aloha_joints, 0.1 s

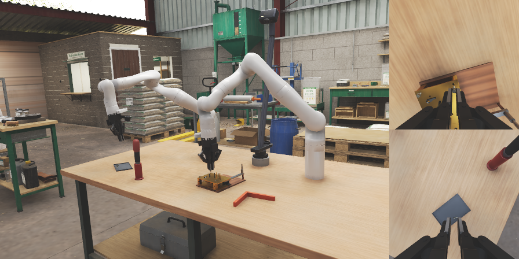R joints -63 57 -61 61 40 94 124, 483 -660 955, -12 15 -98, 92 38 -5, 12. L joints 70 46 36 88 -32 59 -92, 391 -69 848, -4 1 -100, -93 38 4, 7. Camera 1568 829 1297, -75 -63 -18, -64 77 -5
[1.227, 0.809, 0.635, 1.531, -0.553, 1.023, -1.612, 0.08, -1.096, 0.994, -1.072, 1.066, 0.706, 1.635, 2.169, 0.15]

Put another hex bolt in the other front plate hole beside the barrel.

[1.227, 0.810, 0.635, 1.531, -0.553, 1.024, -1.612, 0.00, -1.145, 1.042, -1.070, 1.129, 0.796, 1.507, 2.244, 0.10]
